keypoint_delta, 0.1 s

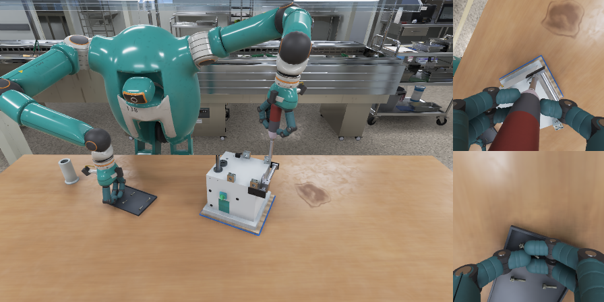R -378 605 641, 0 100 0, 4 0 100, 0, tips 0 -6 128, 12 4 129, -12 4 129. L 139 341 645, -8 99 12, 53 15 -83, 21, tips 0 20 129, 12 -17 130, -12 -21 130. Base. Camera 607, 0 54 84, 100 0 0

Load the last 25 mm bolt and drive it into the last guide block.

R501497500500499499500500499t500500500i500499500m500499500 L501503500491497513507501488t500488494i500511494m500510495 B500500500
